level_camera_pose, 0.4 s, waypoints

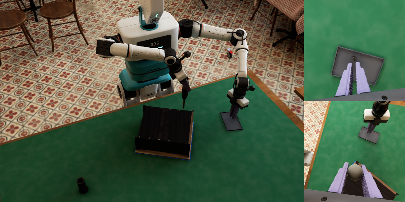R 169 1099 1190, 38 91 15, 37 0 -93, 33. L 468 1361 1216, -3 100 -2, 51 0 -86, 9. Base. Camera 2160, -1 71 70, 100 2 0
R542775547538591515537500407033 L617840554497600498551500414009 B500500500

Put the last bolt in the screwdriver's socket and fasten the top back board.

R542777547538591515537500407001 L618844555497600498551500414010
